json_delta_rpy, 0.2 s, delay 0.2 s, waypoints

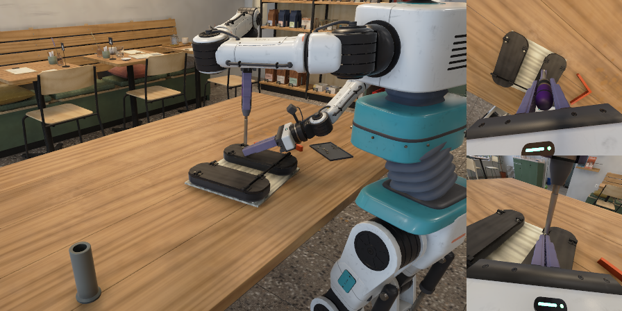R 486 181 59, 64 64 -43, 71 -71 0, 2. L 492 184 221, 0 1 -100, 86 -51 0, 32. Base. Camera -483 880 565, 76 -51 -40, -55 -83 0

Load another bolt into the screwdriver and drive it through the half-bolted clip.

{"right": {"position": {"x": 0.8, "y": -1.2, "z": -4.9}, "rotation": {"roll": -0.5, "pitch": 0.6, "yaw": -0.3}, "grip": 0.00}, "left": {"position": {"x": 4.7, "y": 6.1, "z": -10.6}, "rotation": {"roll": 0.0, "pitch": 0.0, "yaw": -2.5}, "grip": 0.00}}
